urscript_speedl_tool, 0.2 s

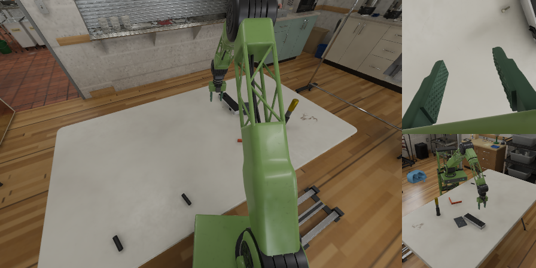R 108 649 917, -1 100 1, 100 0 10, 60. Base. Head 2 48. Camera 747, 0 74 67, 100 0 0

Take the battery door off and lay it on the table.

speedl(in_tool([0.000, 0.000, 0.000, 0.00, 0.00, 0.00]), a=5)
rq_move(109)
set_base([0.161, -0.286, 0.24])
set_head([0.00, 0.00])
